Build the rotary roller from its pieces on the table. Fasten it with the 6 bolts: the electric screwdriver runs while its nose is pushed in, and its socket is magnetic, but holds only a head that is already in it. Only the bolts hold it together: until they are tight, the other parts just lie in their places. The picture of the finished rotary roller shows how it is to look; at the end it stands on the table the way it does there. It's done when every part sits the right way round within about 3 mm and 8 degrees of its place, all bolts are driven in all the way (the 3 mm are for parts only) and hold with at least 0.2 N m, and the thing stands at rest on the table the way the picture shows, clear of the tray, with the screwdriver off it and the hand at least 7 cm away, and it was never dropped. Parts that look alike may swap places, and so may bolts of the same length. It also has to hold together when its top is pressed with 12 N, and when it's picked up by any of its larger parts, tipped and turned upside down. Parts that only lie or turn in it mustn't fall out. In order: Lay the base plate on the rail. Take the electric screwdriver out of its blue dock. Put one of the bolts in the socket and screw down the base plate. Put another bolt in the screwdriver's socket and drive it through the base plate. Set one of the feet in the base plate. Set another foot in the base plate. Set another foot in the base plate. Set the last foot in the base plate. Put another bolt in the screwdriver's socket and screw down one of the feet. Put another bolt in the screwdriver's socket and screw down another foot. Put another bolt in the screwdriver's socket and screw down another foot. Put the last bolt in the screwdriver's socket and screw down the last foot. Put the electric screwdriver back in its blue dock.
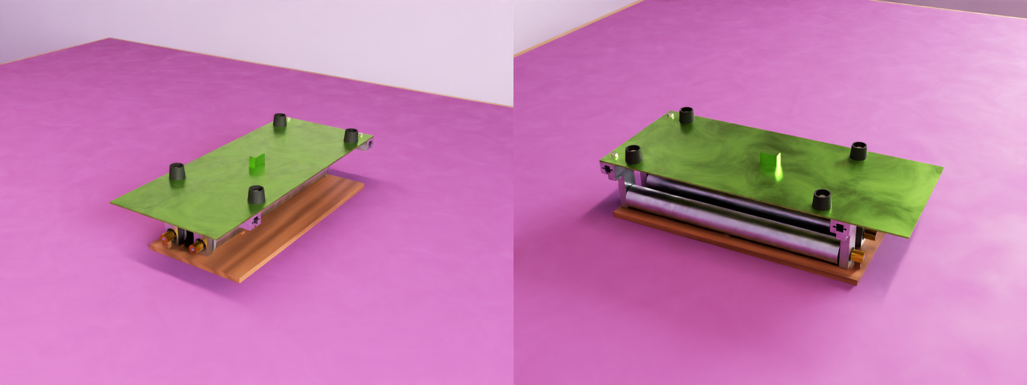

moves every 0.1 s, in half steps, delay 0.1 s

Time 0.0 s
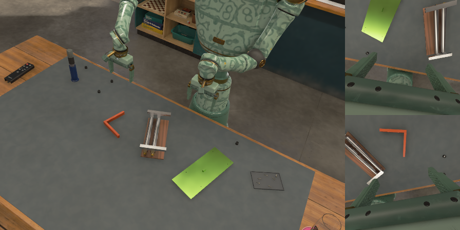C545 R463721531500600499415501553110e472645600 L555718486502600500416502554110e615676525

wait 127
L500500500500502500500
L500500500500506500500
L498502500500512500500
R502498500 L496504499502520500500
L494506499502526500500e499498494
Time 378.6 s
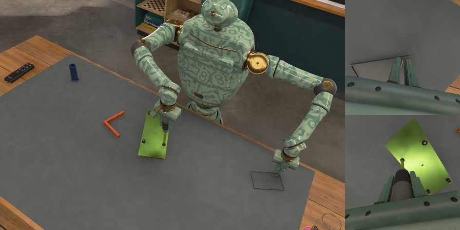C545 R520740469502600501416501554033e484682534 L660787449498600499591501457010e693689496

hold
R500508502
hold
hold
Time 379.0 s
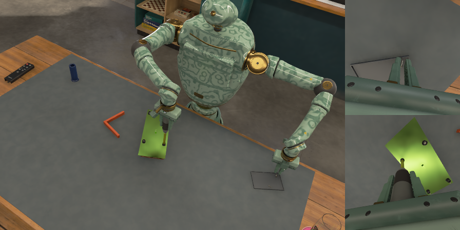C545 R520740469502600500416501554033e484682534 L660787449498600499591501457010e693689496

R500508500
hold
hold
hold
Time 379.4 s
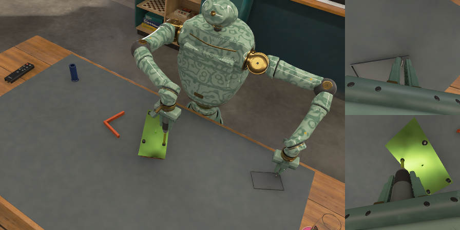C545 R520740469502600501416501554033e484682534 L660787449498600499591501457010e693689496

hold
R500508500
hold
L500502498
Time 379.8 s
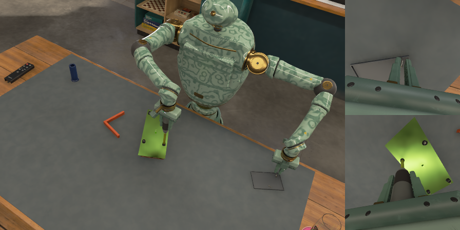C545 R520741469502600501416501554033e484682534 L660787449498600499591501457010e693689496

R500508502 L499504494
L497504491
L495504491
L495504491500498500500
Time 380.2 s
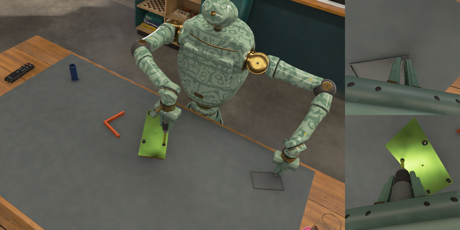C545 R520741469502600500416501554033e484682534 L660788448498600499591501457010e692690495

R500508500 L497504491
L497502493
L495502493
L495504491
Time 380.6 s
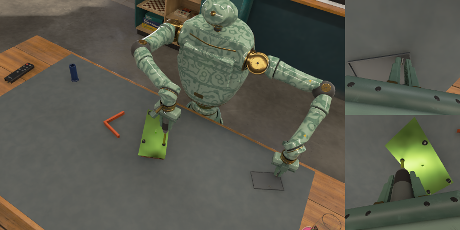C545 R520741469502600501416501554033e484682534 L660789446498600499591501458010e692691494

L496504489
R500508500 L497504491
L497506493
R500508502 L496510497
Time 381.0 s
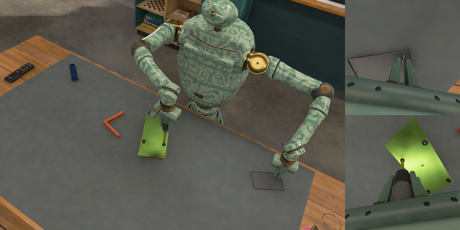C545 R520741469502600501416501554033e484682534 L659789444498600499591501458010e691693493

L498510500
L500510500
L502510500
R500508500 L500500500
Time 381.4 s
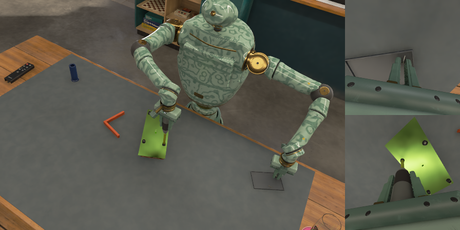C545 R520741470502600500416501554033e484682534 L658791444498600499591501458010e691695493

hold
hold
hold
hold
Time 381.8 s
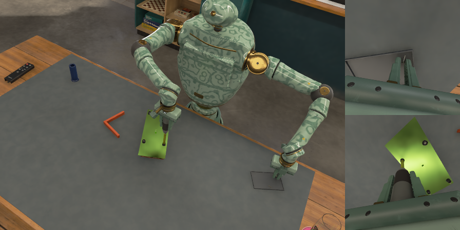C545 R520741469502600500416501554033e484683534 L658791444498600499591501458010e691695493

hold
L500500500500500500490
hold
hold
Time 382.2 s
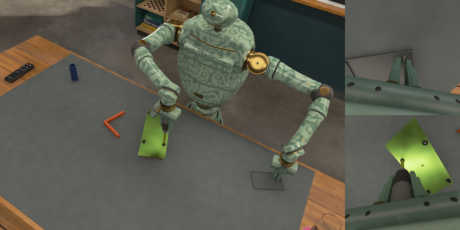C545 R520741469502600500416501554033e484683534 L658791444498600499591501458006e691695493

hold
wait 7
L495494495
L489486490
L486490488
